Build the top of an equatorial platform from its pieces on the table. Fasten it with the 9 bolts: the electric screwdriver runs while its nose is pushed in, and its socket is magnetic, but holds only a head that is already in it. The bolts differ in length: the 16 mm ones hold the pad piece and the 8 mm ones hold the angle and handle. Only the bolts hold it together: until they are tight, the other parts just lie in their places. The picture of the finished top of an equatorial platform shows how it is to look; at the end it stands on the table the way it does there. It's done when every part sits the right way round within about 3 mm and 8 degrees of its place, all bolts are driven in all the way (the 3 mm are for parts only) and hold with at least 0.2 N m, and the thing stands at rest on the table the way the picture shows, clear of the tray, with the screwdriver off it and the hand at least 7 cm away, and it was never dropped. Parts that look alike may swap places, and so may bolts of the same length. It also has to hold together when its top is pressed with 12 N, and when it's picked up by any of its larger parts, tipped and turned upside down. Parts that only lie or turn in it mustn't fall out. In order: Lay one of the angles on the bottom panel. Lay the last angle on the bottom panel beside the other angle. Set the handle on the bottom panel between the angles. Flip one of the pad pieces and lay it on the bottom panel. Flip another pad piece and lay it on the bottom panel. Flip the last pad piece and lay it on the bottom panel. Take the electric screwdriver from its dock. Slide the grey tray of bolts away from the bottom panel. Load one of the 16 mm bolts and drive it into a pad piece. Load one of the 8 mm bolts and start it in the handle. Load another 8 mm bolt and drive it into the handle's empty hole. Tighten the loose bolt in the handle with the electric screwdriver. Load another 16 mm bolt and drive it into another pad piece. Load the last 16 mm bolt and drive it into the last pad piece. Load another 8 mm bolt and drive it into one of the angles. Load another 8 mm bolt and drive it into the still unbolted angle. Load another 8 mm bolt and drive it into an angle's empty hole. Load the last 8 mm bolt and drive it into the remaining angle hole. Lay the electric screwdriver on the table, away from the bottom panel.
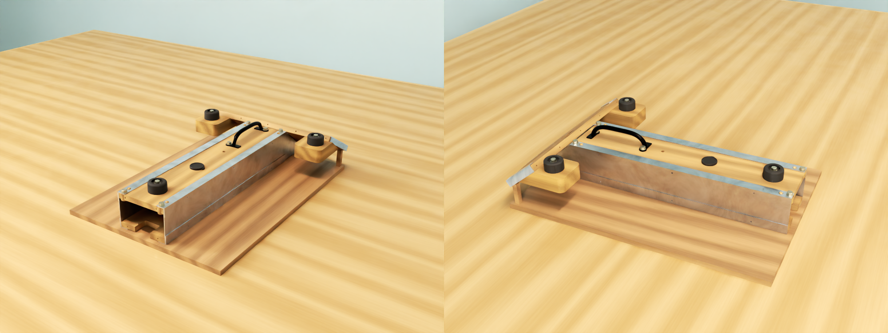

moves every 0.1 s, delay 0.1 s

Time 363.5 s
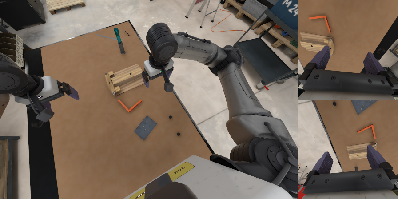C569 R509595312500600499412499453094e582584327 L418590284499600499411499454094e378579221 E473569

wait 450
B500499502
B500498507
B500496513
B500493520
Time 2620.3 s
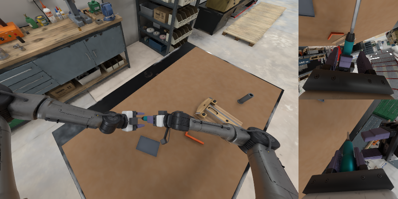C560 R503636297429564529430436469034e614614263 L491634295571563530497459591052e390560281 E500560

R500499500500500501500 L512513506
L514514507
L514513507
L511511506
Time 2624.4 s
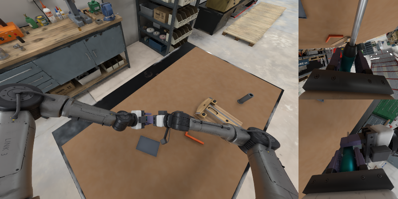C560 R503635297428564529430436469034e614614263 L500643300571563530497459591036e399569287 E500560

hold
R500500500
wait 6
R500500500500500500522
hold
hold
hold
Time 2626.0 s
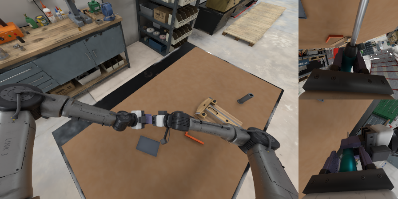C560 R503635297428563529430436469056e614614263 L500644300571563530497459591029e399570287 E500560

hold
R502499499
R504497498
R508493497
R512488495
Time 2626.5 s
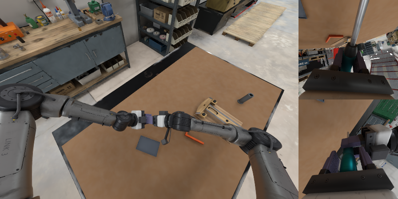C560 R504635297428563529430436469056e615614262 L500644300571563530498459591029e399570287 E500560

R515485493
R518484492
R517485492
R515486493
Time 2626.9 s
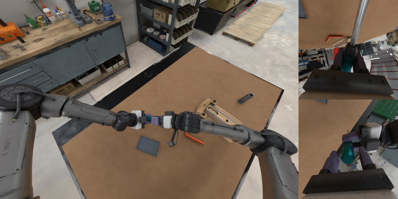C560 R511628293428563529430436469056e621609260 L500644300571563530498459591029e399570287 E500560

R512489495e512486495
R508493497
R504496499
R501498500
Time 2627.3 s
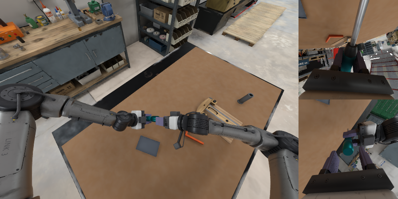C560 R516624291429563529430436469056e627604257 L501644300571563530498459591029e399570287 E500560

hold
hold
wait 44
L499501501499499501500e503495502
L497503502497498502500
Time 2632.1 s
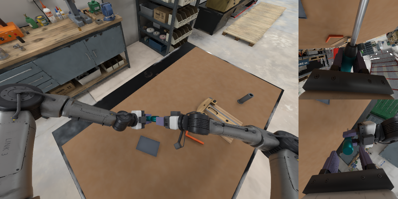C560 R516624291428563529430436469056e627603257 L500644300571563530498459591029e399570287 E500560

L494508505494495503500
L491513507491493505500
L489519508488491507500
L487522509486489509500
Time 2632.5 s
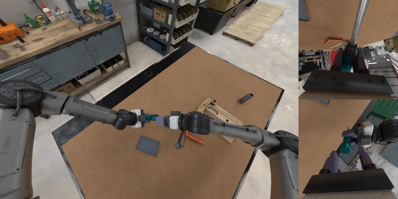C560 R516623291428563529430436469056e627603257 L498647302566570529493467594029e402566288 E500560

L486525509485486510500
L485527510484485511500
L484527510485485512500e532488509
L483525512487484512500e528493507
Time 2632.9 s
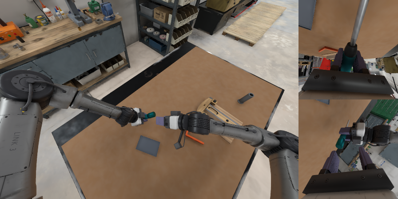C560 R516623291428563529430436469056e627603257 L492658305549584523477488597029e414560292 E500560

L483524512488484511500e526498506
L483524512489484511500e524502506
L483526511489483512500e517512505
Re500500500 L483528510490482513500e507524503
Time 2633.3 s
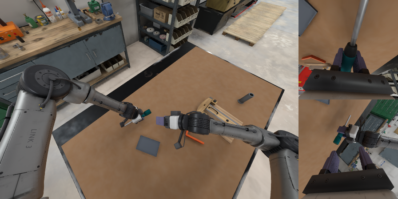C560 R516623291428563529430436469056e627603257 L485669311529595515455500589029e425559295 E500560

L484526508491484512500e500529500
L486521506493487510500e496528499
L491516507496490508500e495525498
L494517506497492506500e496526497
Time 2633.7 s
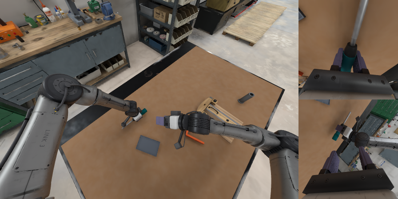C560 R515625293428563528431436468056e627605260 L478682315509599506434501575029e426572296 E500560

L497517502
L499513500500498501500e498517498
L499509500
L498505501e494510497
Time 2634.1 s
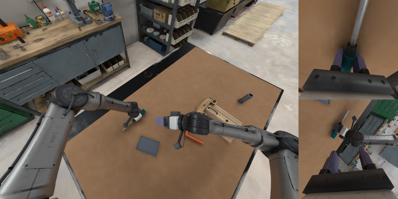C560 R516624291428563529430436469056e627604257 L477689316503600503429499571029e426581295 E500560

L499503500e493509497
L499502499
Le496504499
hold
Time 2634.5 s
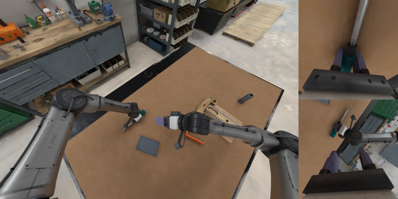C560 R516624291428563529430436469056e627603257 L476690316502600504429499571029e424584294 E500560

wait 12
L500499500500500500515
L500499500500500500507
hold
hold
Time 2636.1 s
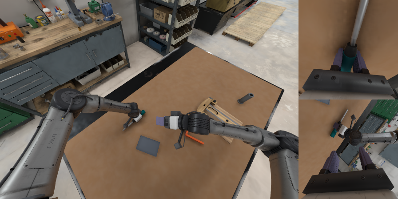C560 R516623291428563529430436469056e627603257 L476690315502600504429499571029e423585293 E500560

hold
L500500500
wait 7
L500498500e497501499
L500495500e494502498
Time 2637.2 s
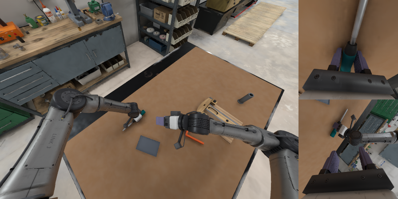C560 R516623291428563529430436469056e627603257 L476690316502600504429499571036e423585293 E500560

L499492500
L499487500500500500514e490497498
L499480501e485496497
L499474501e484493497
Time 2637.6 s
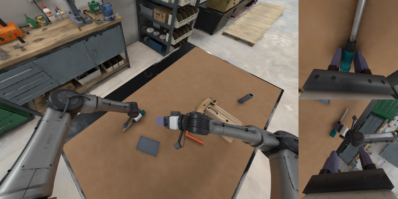C560 R516624291428563529430436469056e627603257 L476687316502600504429499571036e419585293 E500560

L500472500
L500475499
L500483499
L501490500
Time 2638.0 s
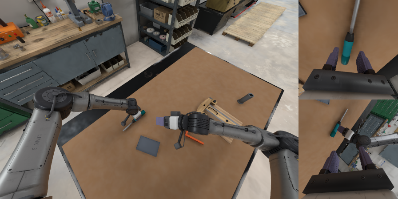C560 R516624291428563529430436469056e627603257 L476675315502600504429499571050e414580292 E500560

L501495500
hold
hold
hold
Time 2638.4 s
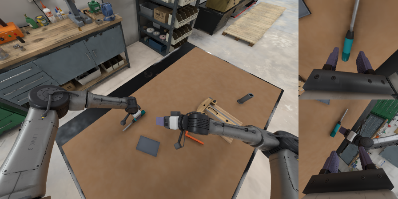C560 R516624291428563529430436469056e627603257 L476672315502600504429499571050e413578292 E500560

hold
hold
hold
hold
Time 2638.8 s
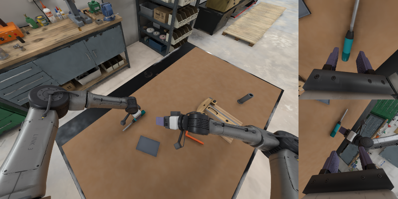C560 R516624291428563529430436469056e627603257 L476672315502600504429499571050e413578292 E500560

hold
hold
hold
hold
